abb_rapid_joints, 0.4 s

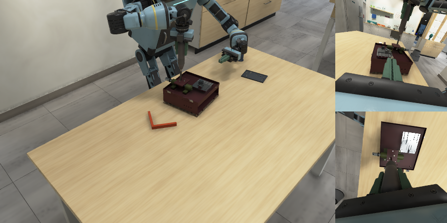R joints 126 63 -94 119 101 -96 117, 412 -299 1071, 0 0 -100, 87 49 0, 36. L joints 56 31 -54 90 -51 47 -85, 465 -1 927, -2 -100 -8, -100 2 1, 2. Torso joints 459. Base. Camera 1332 -1324 1768, -55 55 -62, 71 70 0
T_ROB_R: MoveAbsJ [125.9,63.0,-93.7,118.8,101.2,-95.8,117.1], vmax, fine, tool0;
T_ROB_R: g_MoveTo 36.0;
T_ROB_L: MoveAbsJ [55.5,31.4,-54.3,90.2,-50.6,47.3,-85.5], vmax, fine, tool0;
T_ROB_L: g_MoveTo 1.6;
Set_torso [458.9];
Set_base [0.0,0.0,0.0];

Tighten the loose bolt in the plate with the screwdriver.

T_ROB_R: MoveAbsJ [125.8,59.6,-93.0,116.3,101.8,-95.9,118.0], vmax, fine, tool0;
T_ROB_R: g_MoveTo 0.0;
T_ROB_L: MoveAbsJ [55.4,31.4,-54.3,90.2,-50.6,47.3,-85.6], vmax, fine, tool0;
T_ROB_L: g_MoveTo 0.0;
Set_base [-0.1,0.2,0.0];
